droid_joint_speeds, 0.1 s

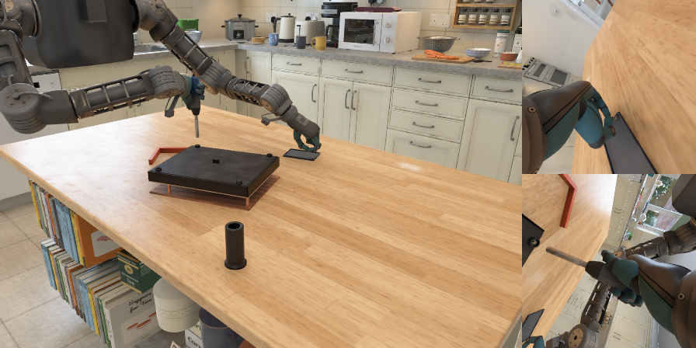R joints 47 17 -66 95 -71 51 38, 409 192 229, 31 89 -32, -95 32 -3, 0, tips 65 96 78, 21 32 75, 5 29 62, -11 31 64. L joints 24 34 -23 78 4 -62 22, 625 443 30, -4 37 -93, -99 -16 -3, 0, tips 18 -40 105, 19 -54 107, 6 -44 64, -10 -42 57. Torso joints 361. Base. Camera 1432 -708 521, -62 69 -38, 75 67 -1

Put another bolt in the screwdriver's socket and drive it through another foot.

[0.00, 0.00, 0.00, 0.00, 0.00, 0.00, 0.00, 1.00, 0.000, 0.000, 0.000, 0.000, 0.000, 0.000, 0.000, 0.000, 0.000, 0.000, 0.000, 0.000, -0.33, 0.09, 0.09, 0.46, 0.01, -0.12, 0.16, 0.99, 0.000, 0.000, 0.000, 0.000, 0.000, 0.000, 0.000, 0.000, 0.000, 0.000, 0.000, 0.000, 0.000, 0.000, 0.000, 0.00]
